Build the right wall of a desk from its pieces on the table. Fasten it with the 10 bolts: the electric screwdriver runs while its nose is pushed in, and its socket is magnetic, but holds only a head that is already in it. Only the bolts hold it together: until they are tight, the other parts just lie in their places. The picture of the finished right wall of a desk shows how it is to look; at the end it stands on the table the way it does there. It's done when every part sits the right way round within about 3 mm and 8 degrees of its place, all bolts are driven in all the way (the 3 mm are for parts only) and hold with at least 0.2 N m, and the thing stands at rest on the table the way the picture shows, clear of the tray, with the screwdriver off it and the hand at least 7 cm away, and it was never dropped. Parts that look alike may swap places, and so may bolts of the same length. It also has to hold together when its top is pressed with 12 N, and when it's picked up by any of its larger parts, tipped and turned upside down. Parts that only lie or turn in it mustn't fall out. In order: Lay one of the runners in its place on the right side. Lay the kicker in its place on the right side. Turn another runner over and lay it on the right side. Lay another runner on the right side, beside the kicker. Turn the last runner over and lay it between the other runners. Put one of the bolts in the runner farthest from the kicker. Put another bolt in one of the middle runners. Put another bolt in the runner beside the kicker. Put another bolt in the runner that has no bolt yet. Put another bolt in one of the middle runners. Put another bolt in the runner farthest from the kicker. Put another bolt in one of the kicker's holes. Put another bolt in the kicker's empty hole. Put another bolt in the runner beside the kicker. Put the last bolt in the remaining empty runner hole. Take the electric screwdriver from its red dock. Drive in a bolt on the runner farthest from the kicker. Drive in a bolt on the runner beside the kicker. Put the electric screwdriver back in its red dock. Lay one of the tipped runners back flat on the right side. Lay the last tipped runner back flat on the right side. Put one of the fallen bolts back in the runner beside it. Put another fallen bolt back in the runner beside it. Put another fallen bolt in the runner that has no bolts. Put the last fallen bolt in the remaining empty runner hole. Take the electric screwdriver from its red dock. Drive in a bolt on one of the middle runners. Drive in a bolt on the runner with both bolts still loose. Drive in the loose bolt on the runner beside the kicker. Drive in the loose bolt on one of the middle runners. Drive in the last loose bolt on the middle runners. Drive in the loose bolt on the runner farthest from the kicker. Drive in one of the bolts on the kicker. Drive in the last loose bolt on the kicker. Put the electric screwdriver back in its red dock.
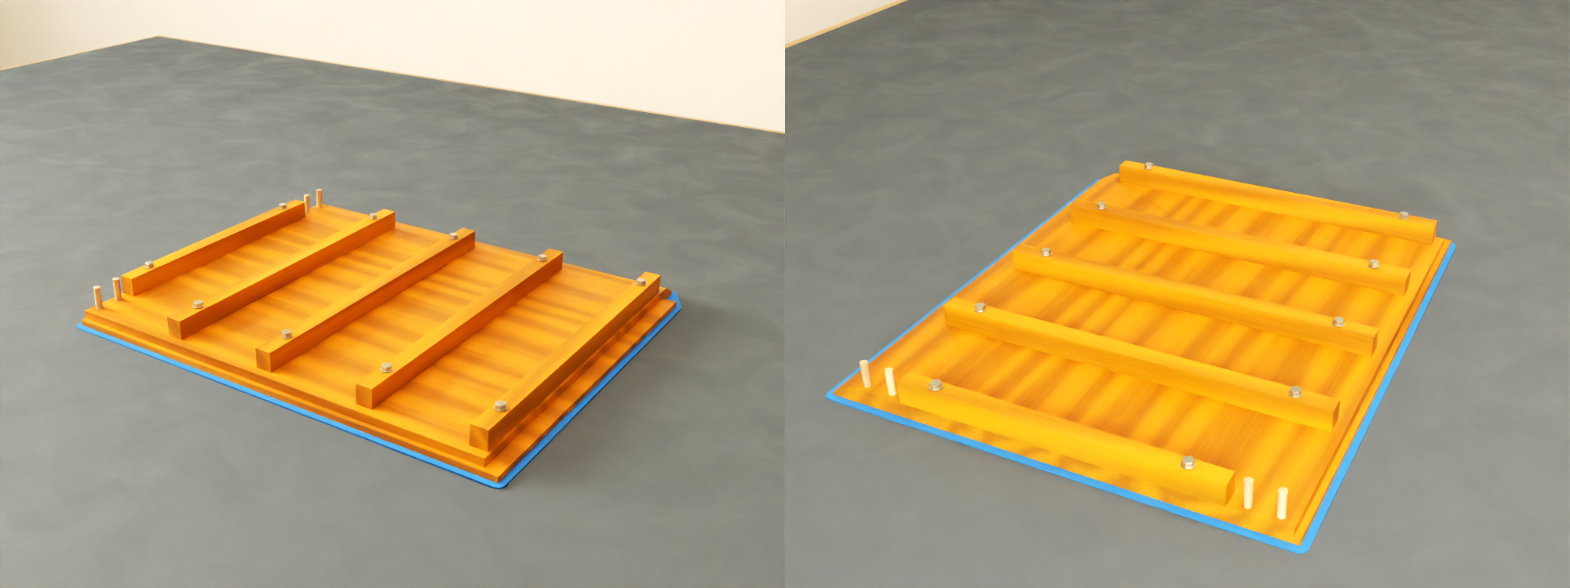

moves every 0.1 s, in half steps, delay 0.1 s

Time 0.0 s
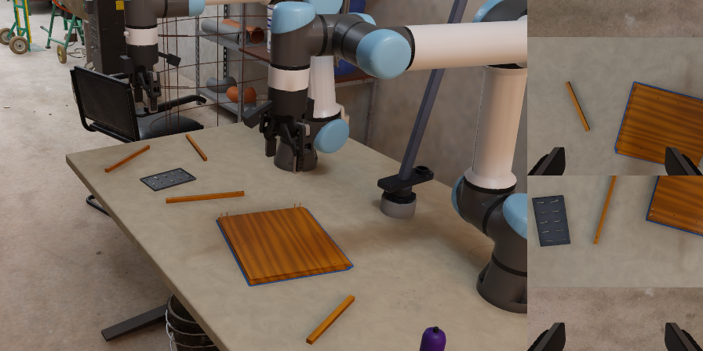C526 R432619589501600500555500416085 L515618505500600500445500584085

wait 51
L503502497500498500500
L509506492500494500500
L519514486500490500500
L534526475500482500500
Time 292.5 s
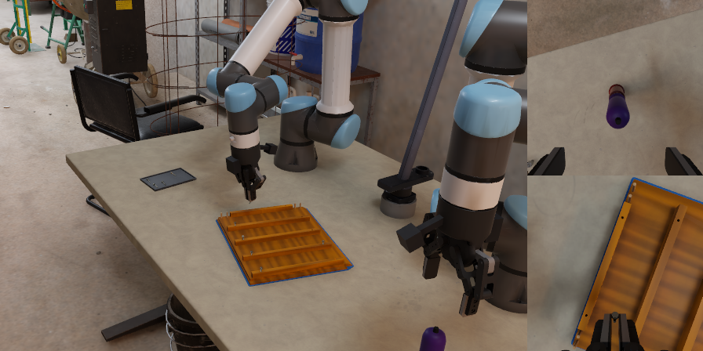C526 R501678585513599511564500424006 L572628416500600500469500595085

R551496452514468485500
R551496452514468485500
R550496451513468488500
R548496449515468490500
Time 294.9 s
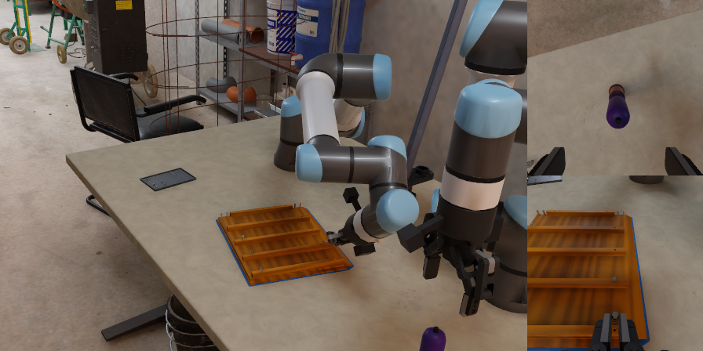C526 R553679534477568570595500531006 L572628416500600500469500595085

hold
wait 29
R500506500
R499514499
R500524500
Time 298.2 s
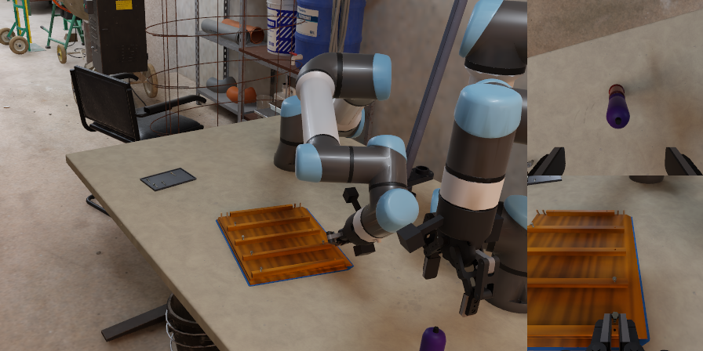C526 R553679533477568570595500531006 L572628416500600500469500595085

R500530500
R500534500
R500532500
R500524500
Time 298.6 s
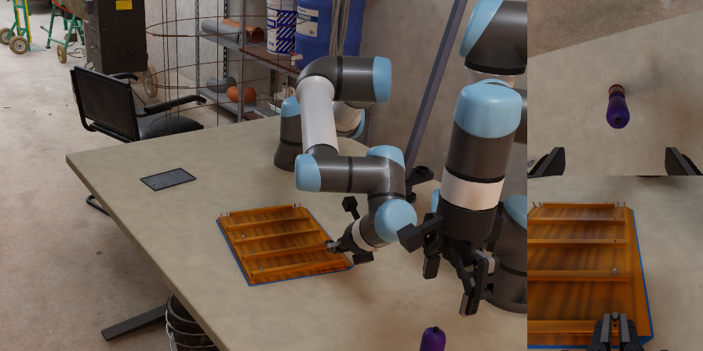C526 R553685533477568570595500531006 L572628416500600500469500595085

R501516499
R500508500
R500504500
R499502499
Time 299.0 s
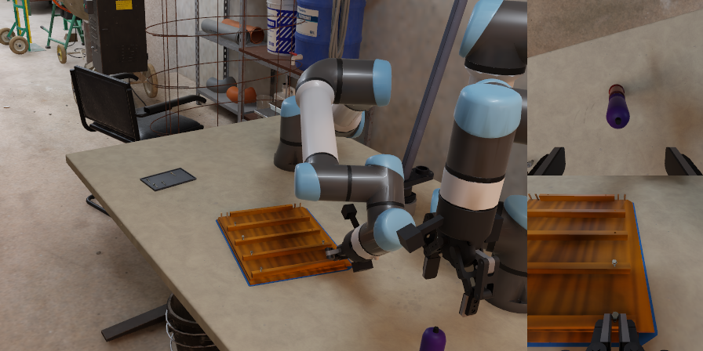C526 R553689533477568570595500531006 L572628416500600500469500595085

hold
R500500500
hold
hold
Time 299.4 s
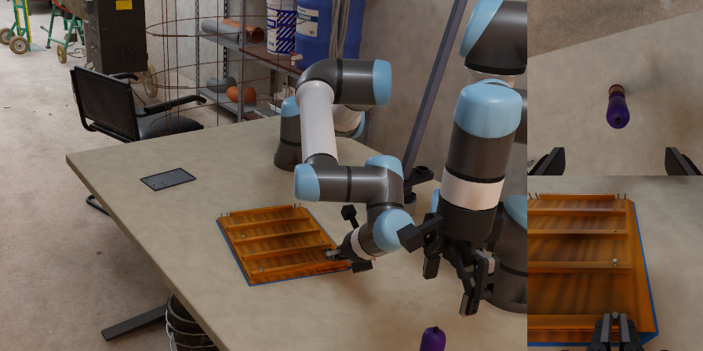C526 R553689533477568570595500531006 L572628416500600500469500595085

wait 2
R500502500
R500506500
R500508500
R500506500500500500507
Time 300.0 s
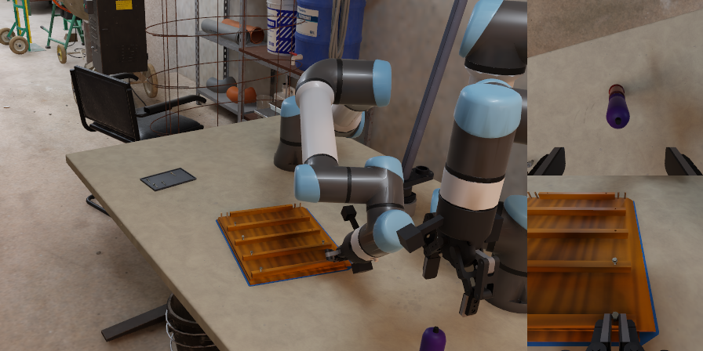C526 R553690533477568570595500531006 L572628416500600500469500595085

hold
hold
hold
hold
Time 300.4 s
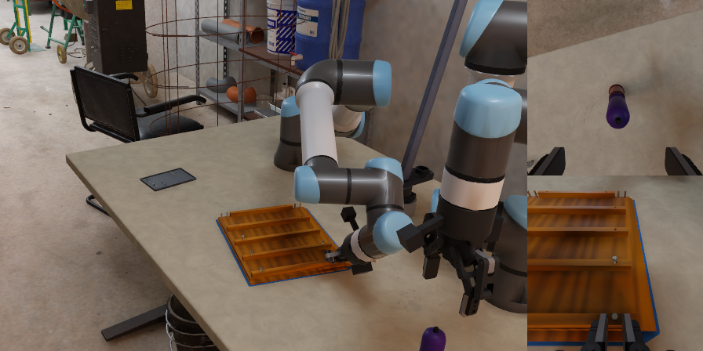C526 R553691533477568570595500531014 L572628416500600500469500595085

hold
hold
hold
hold
